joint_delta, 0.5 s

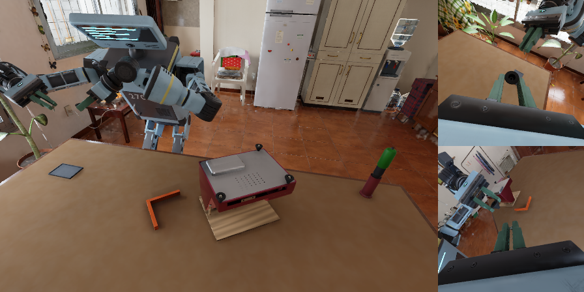R joints 107 47 -55 95 -57 63 -12, 558 -116 339, 10 91 -40, 86 -28 -43, 8. L joints 114 32 -57 102 -87 65 -4, 547 11 346, 26 -77 -58, -95 -31 -3, 28. Torso joints 360. Base. Camera 1137 600 649, -82 -15 -55, -20 98 3

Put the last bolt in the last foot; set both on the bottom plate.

R419413585496572398386492 L499500500500500500499472 B500500500
